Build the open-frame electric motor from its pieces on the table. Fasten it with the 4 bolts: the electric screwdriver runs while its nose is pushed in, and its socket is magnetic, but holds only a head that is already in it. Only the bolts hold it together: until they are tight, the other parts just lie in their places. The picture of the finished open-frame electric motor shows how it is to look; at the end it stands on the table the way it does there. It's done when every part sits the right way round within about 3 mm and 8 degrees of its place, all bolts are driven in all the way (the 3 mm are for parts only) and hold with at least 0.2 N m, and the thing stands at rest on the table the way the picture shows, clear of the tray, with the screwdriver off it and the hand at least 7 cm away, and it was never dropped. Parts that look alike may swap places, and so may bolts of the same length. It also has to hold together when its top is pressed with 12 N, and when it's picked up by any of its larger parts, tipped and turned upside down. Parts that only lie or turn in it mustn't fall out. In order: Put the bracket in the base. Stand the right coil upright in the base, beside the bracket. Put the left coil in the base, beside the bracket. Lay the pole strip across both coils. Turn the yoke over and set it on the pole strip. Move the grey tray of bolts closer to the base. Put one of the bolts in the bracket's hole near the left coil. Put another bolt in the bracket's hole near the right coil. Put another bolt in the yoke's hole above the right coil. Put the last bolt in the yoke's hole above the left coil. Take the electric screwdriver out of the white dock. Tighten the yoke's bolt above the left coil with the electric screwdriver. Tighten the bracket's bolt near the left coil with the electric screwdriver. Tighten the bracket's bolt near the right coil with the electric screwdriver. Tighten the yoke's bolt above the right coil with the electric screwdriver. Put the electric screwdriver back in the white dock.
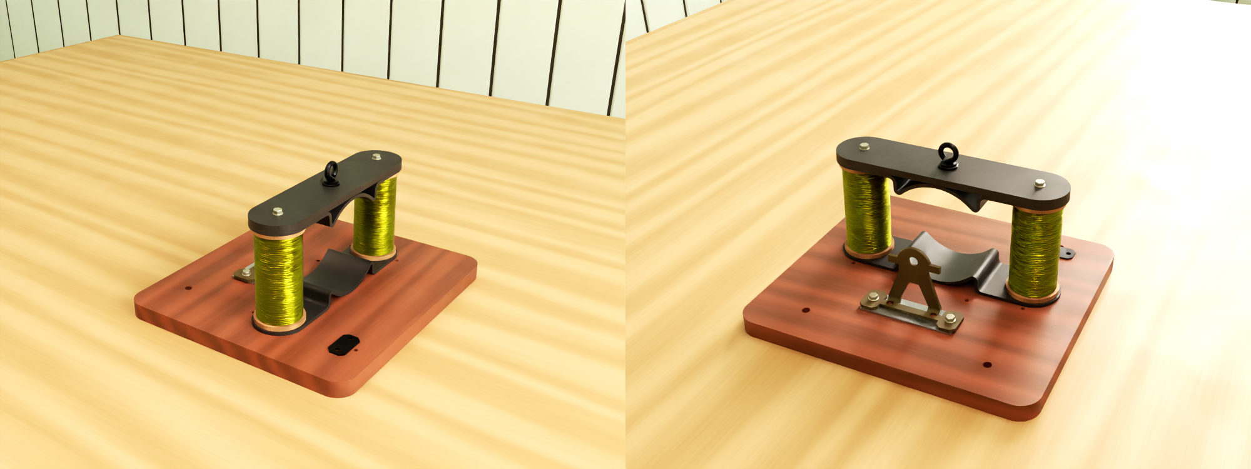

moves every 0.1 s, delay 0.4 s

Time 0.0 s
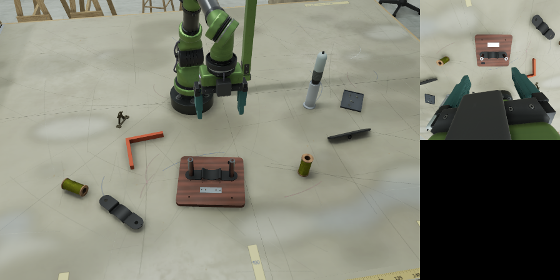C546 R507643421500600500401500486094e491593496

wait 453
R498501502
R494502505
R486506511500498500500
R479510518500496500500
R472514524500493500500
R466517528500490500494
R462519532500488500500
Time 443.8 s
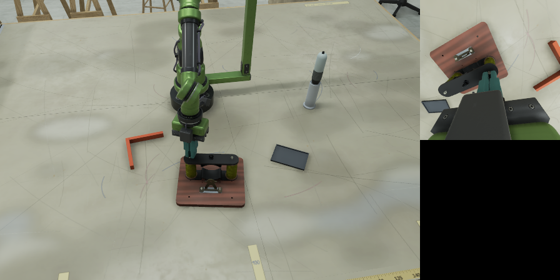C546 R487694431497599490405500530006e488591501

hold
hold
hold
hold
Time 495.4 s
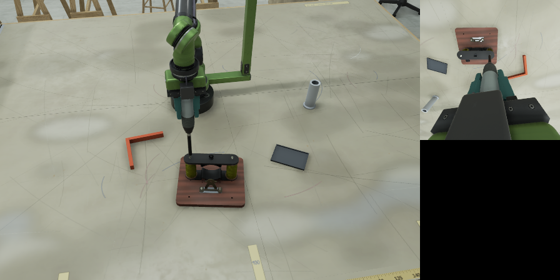C546 R486652429500600500401500487035e486589507

R500501501
R500501499
R500501499
R499500499
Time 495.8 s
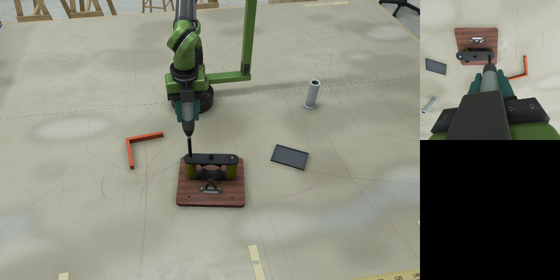C546 R486654429500600500401500487035e486589506

R499501500
R500501501
R501501502
R501501502
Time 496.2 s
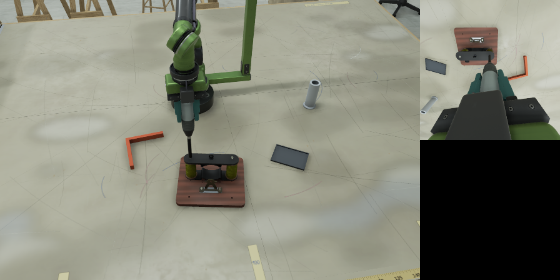C546 R486655429500600500401500487035e486589506

R500503501
R500505500
R500507500
R500509500
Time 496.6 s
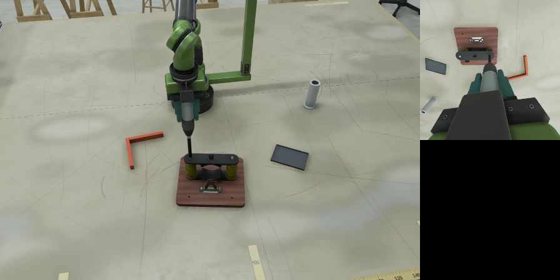C546 R486655429500600500401500487035e486589507

R501507500
hold
hold
R500505500
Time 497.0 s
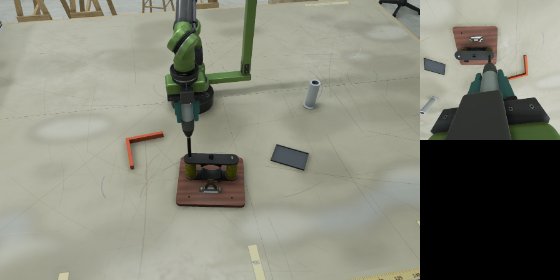C546 R486656430500600500401500487035e486589507

hold
hold
hold
hold
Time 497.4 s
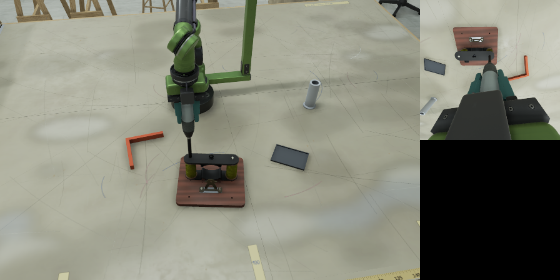C546 R486656430500600500401500487035e486589507

R500505500
hold
hold
hold
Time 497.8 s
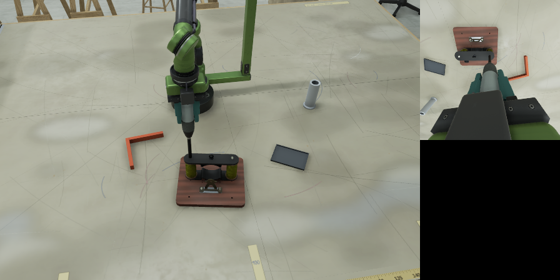C546 R486657430500600500401500487035e486589507

R500505500
hold
hold
hold
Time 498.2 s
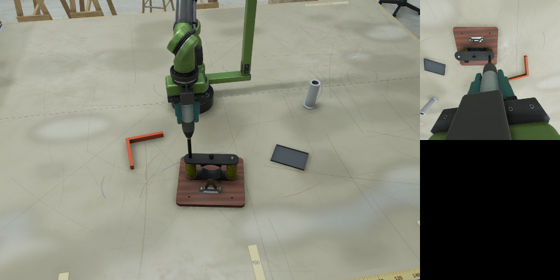C546 R486657430500600500401500487035e486589507

R500505500
hold
hold
hold
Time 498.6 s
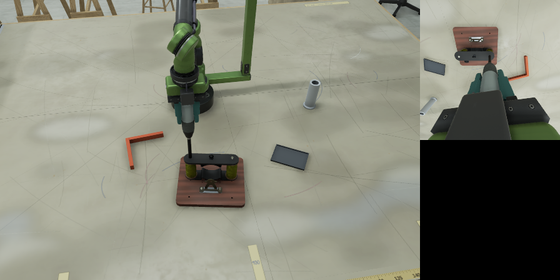C546 R486657430500600500401500487035e486589507

R500505500
hold
hold
hold
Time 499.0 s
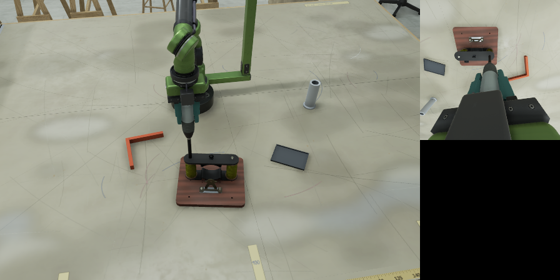C546 R486657430500600500401500487035e486589507

hold
hold
R500505500
hold
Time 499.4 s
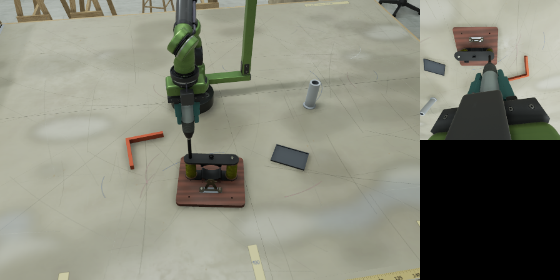C546 R486657430500600500401500487035e486589507

hold
hold
hold
hold
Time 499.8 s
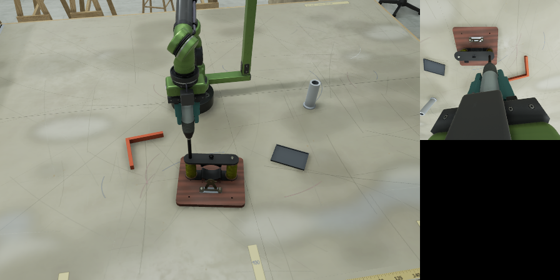C546 R486657430500600500401500487035e486589507

hold
hold
hold
R500505500500500500500
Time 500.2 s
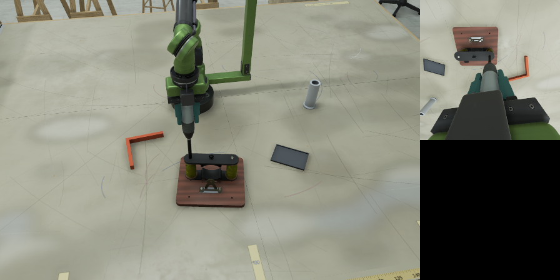C546 R486657430500600500401500487035e486589507

hold
hold
hold
hold
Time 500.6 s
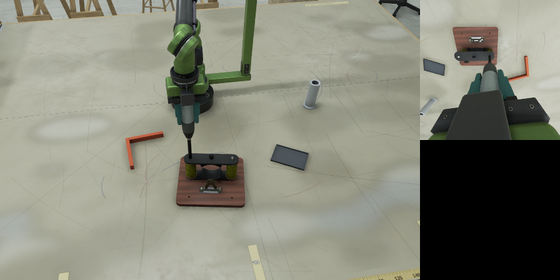C546 R486657430500600500401500486035e486589507

hold
hold
hold
hold
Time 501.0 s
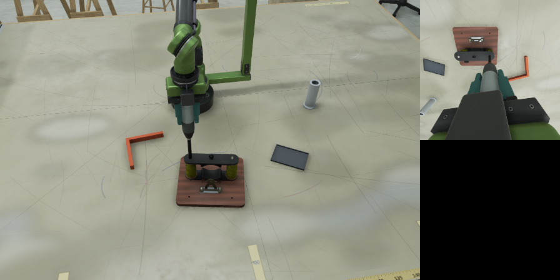C546 R486657430500600500401500486035e486589507

hold
hold
hold
hold
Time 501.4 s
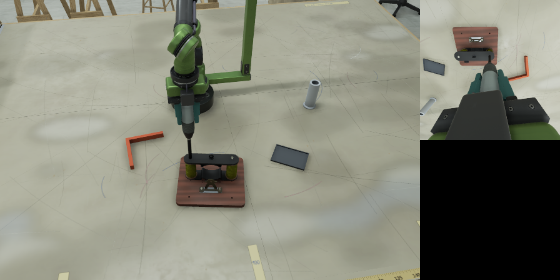C546 R486657430500600500401500486035e486589507

hold
hold
hold
hold
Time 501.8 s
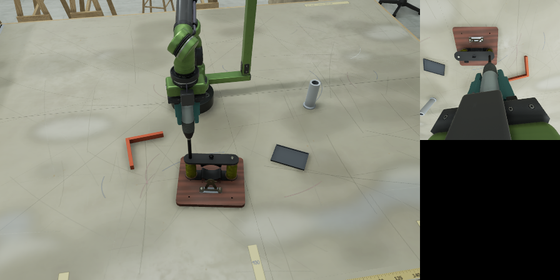C546 R486657430500600500401500486035e486589507

hold
hold
hold
hold
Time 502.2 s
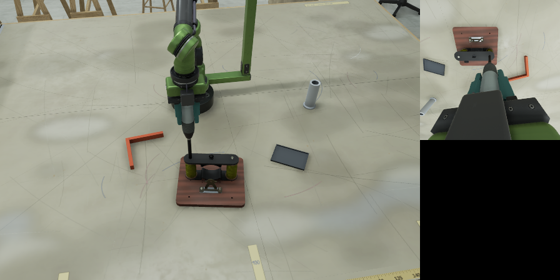C546 R486657430500600500401500486035e486589507

hold
hold
hold
hold
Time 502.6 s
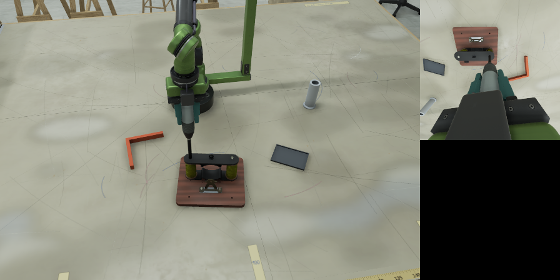C546 R486657430500600500401500486035e486589507

hold
hold
hold
hold
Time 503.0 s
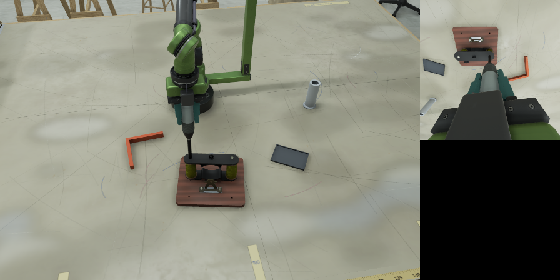C546 R486657430500600500401500486035e486589507

hold
hold
hold
hold
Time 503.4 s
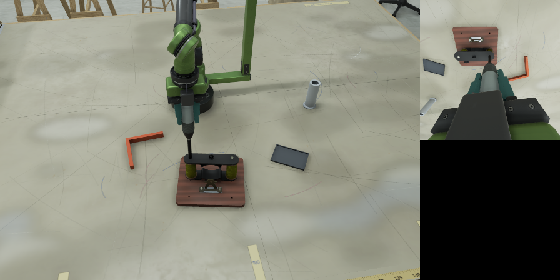C546 R486657430500600500401500486035e486589507

hold
hold
hold
hold
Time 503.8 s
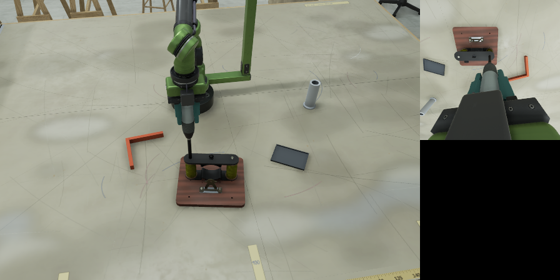C546 R486657430500600500401500486035e486589507

hold
hold
hold
hold
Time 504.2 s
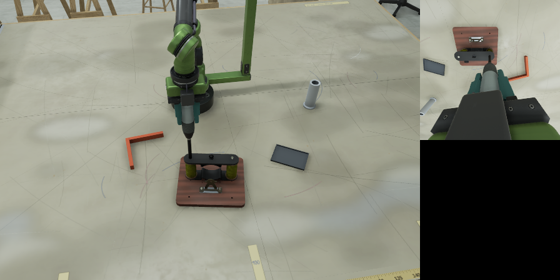C546 R486657430500600500401500486035e486589507

hold
hold
hold
hold
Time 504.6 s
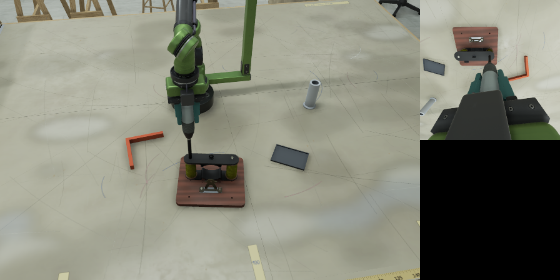C546 R486657430500600500401500486035e486589507

hold
hold
hold
hold
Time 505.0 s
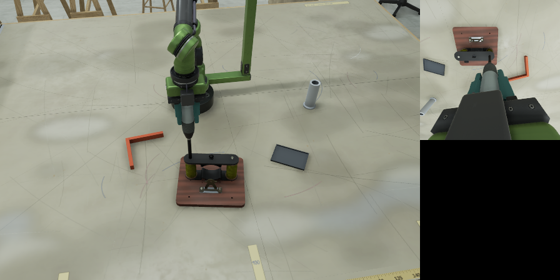C546 R486657430500600500401500486035e486589507

hold
hold
hold
hold
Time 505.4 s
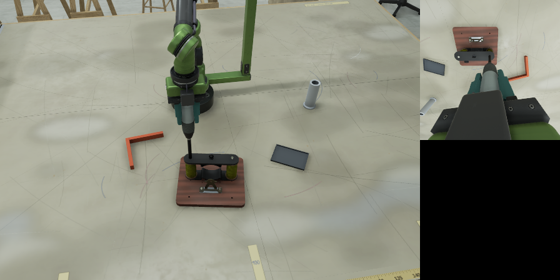C546 R486657430500600500401500486035e486589507

hold
hold
hold
hold
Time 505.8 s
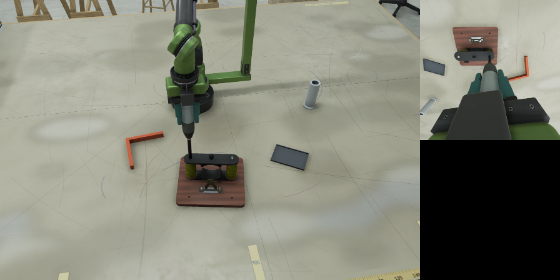C546 R486657430500600500401500486035e486589507

hold
hold
hold
hold
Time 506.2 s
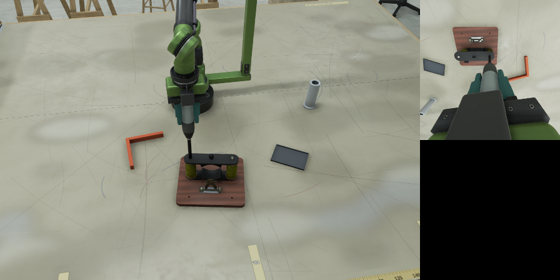C546 R486657430500600500401500486035e486589507

hold
R500503500
R500499501
R500493500
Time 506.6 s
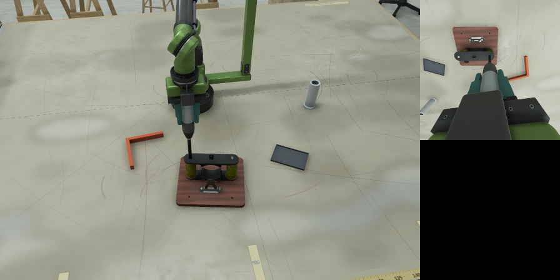C546 R486657430500600500401500486035e486589507

R500487499
R502481496500498500500
R506482489500495500500
R511490482500491500500
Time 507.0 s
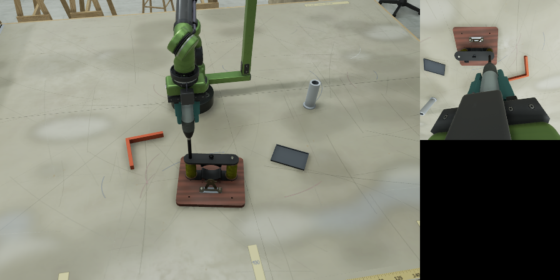C546 R486656430500600499401500486035e486589507

R514502475500488500500
R514514473500485500500
R512526477500484500500
R509531483499486500500
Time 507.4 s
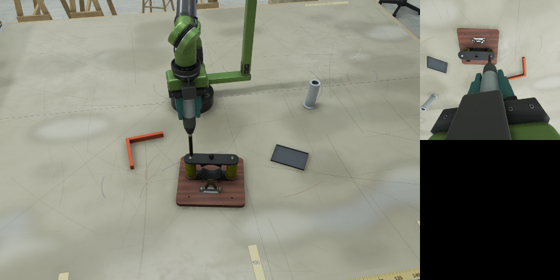C546 R488650426500600500402500481035e486590505

R506530491499490500500
R502523497500494500500
R501515500
R500508501
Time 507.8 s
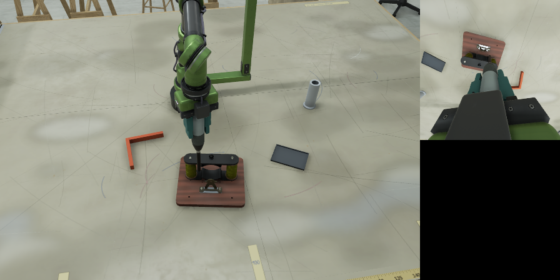C546 R494660415500600500409500458035e489594492

R500503501
hold
hold
hold
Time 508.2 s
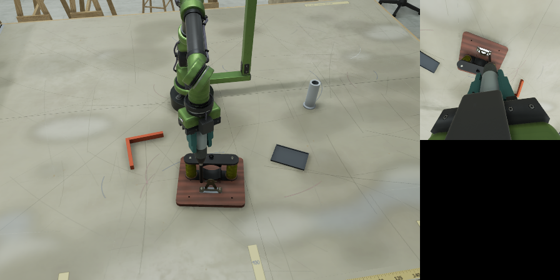C546 R494668415500600500411500453035e489595490

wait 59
R500501500
R500505499
R500508499
R500509500
R500508500
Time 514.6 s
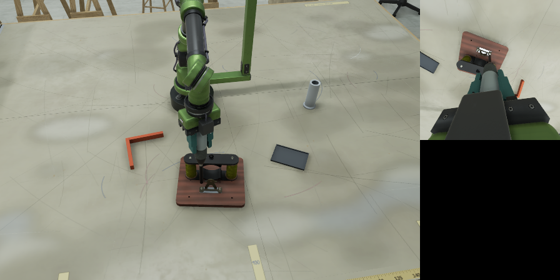C546 R494668415500600500411500454035e489595491

R500506500
R500504500
R500502500
R500501500
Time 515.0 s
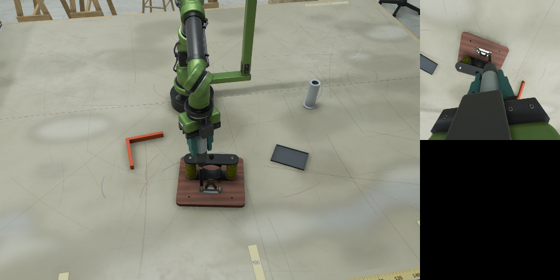C546 R494672415500600500411500454035e489596489

hold
R500501500
R500503499
R500505499
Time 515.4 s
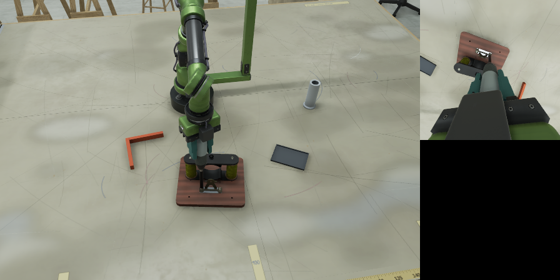C546 R494674415500600500411500454035e489596489

R500507500
R500507501
hold
hold
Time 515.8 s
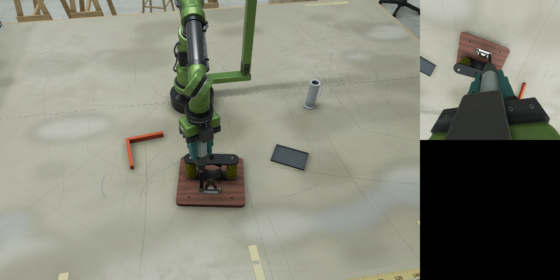C546 R494674414500600500411500454035e489596489

hold
hold
hold
R500504500
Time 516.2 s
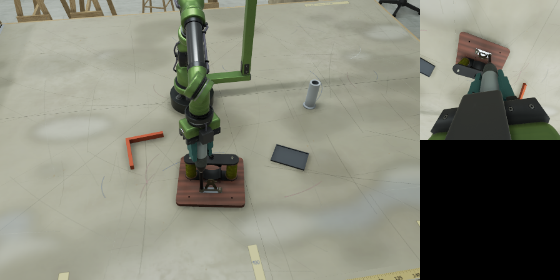C546 R494676414500600500411500454035e489596489

R500505500
hold
R500505500
hold
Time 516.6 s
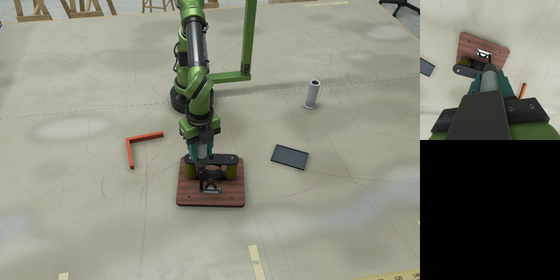C546 R494676414500600500411500454035e489596489

R500505501
R500505501
R500505500
R500506500
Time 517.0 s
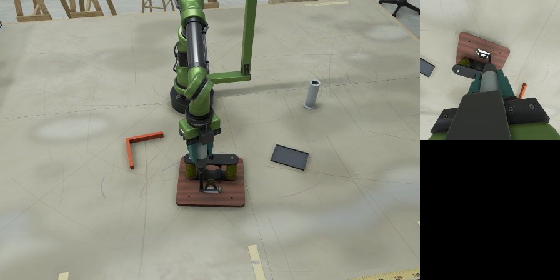C546 R494676414500600500411500454035e489596488

hold
hold
hold
hold
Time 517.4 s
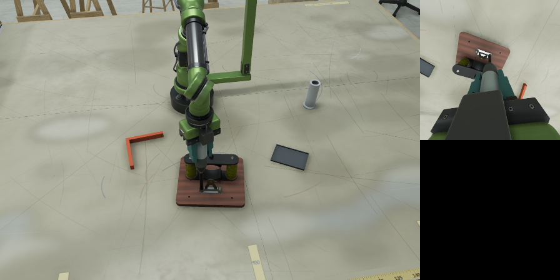C546 R494676414500600500411500454035e489596488

hold
hold
hold
R500506501
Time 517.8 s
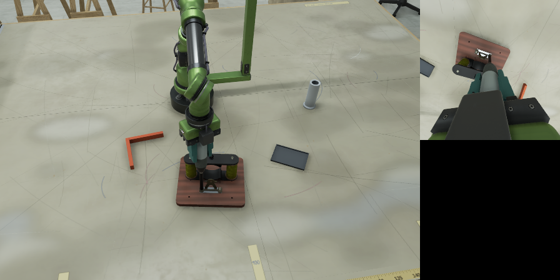C546 R494677414500600500411500454035e489596488

hold
hold
hold
R500505500
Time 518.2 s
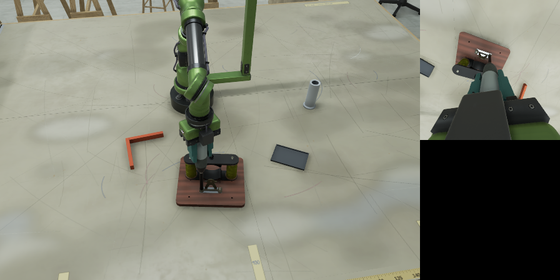C546 R494677414500600500411500454035e489596488

hold
hold
R500505501
hold
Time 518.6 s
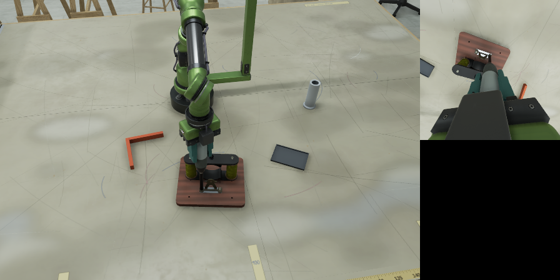C546 R494677414500600500411500454035e489596488

R500506500
hold
R500505500
hold
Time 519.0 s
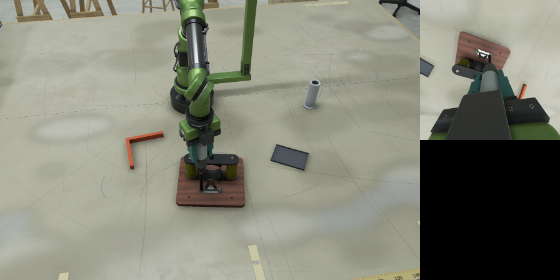C546 R494677414500600500412500453035e489596488

hold
hold
hold
hold
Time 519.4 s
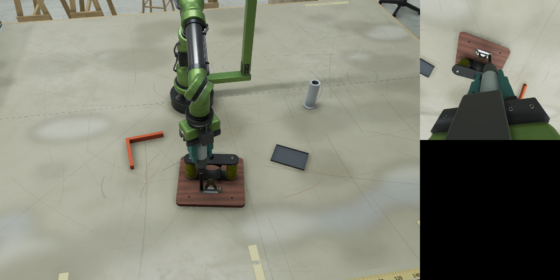C546 R494677414500600500411500454035e489596488

hold
R500506501
hold
hold
